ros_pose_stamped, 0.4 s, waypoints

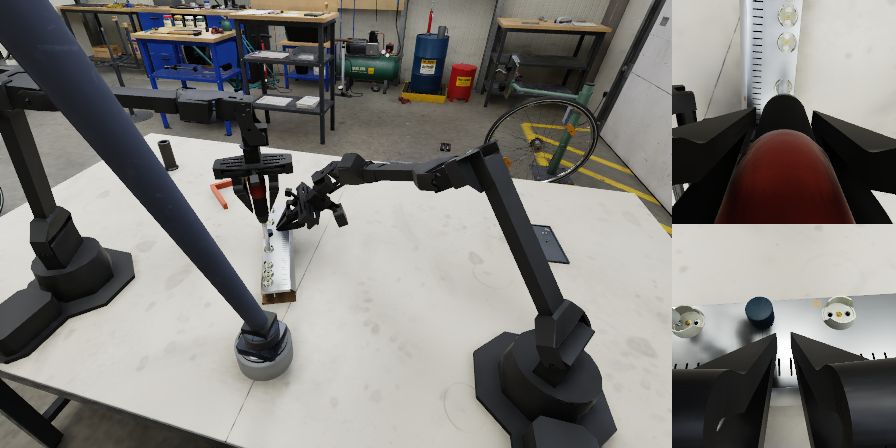R 305 89 52, -26 65 -71, 93 38 0, 8. L 225 91 168, -2 -3 -100, -40 92 -2, 35. Camera -310 -211 571, 77 20 -60, 26 -97 1
right_pose: {position: {x: 0.3051, y: 0.0888, z: 0.0521}, orientation: {x: -0.515, y: -0.768, z: -0.213, w: 0.315}}
right_gripper: {position: 0.0084}
left_pose: {position: {x: 0.2250, y: 0.0915, z: 0.1678}, orientation: {x: 0.202, y: -0.979, z: 0.013, w: 0.012}}
left_gripper: {position: 0.0346}

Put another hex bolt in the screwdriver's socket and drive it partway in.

right_pose: {position: {x: 0.3050, y: 0.0885, z: 0.0522}, orientation: {x: -0.515, y: -0.768, z: -0.213, w: 0.315}}
left_pose: {position: {x: 0.2248, y: 0.0915, z: 0.1654}, orientation: {x: 0.202, y: -0.979, z: 0.014, w: 0.011}}
left_gripper: {position: 0.0235}
